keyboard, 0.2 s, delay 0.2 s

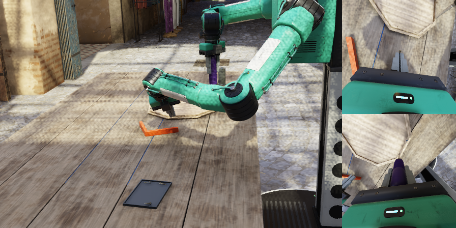R 162 406 1839, 1 100 0, 81 -1 58, 33. L -23 527 1630, 26 79 56, 96 -26 -8, 2. Base. Camera 589, -2 31 95, 100 5 0

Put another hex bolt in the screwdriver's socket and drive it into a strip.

R> x10 L> d8 f1 w45 i4 e5 j2 x1
